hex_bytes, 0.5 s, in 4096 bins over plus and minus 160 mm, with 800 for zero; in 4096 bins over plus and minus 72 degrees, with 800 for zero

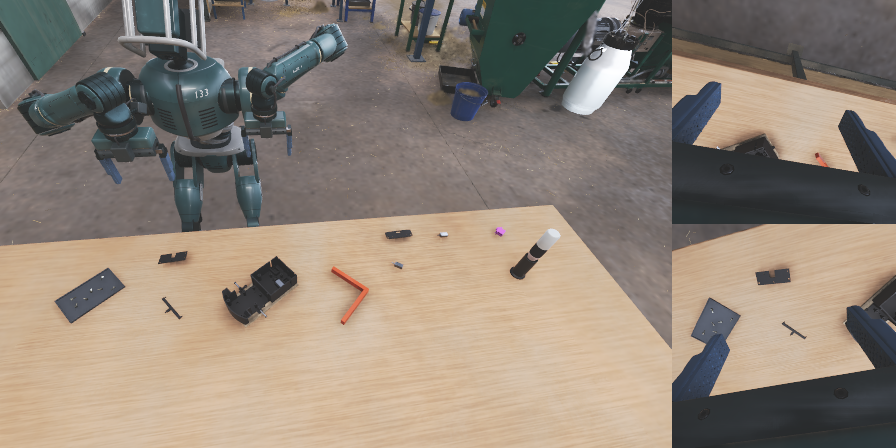R -428 533 589, 0 100 0, 99 0 15, 110. L -165 598 799, 0 100 0, 99 0 15, 110. Base. Camera 863, 5 75 65, 100 -6 0

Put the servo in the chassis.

8007FF8668008008000007FF7FF860800800800000800800800
